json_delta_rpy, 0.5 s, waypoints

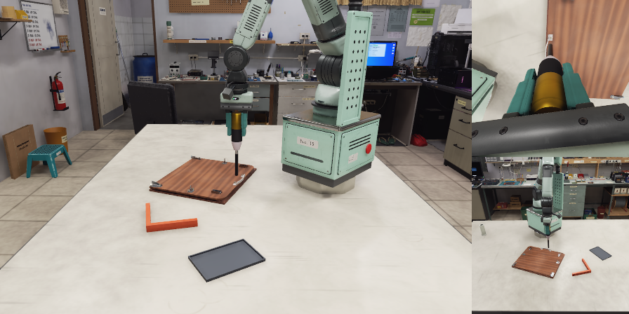R 181 247 192, 0 0 -100, 78 63 0, 34. Camera -596 1012 487, 67 -66 -33, -70 -72 1

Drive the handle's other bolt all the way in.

{"arm": {"position": {"x": -3.3, "y": 6.6, "z": -1.9}, "rotation": {"roll": 0.1, "pitch": 0.0, "yaw": 0.1}, "grip": 0.00}}
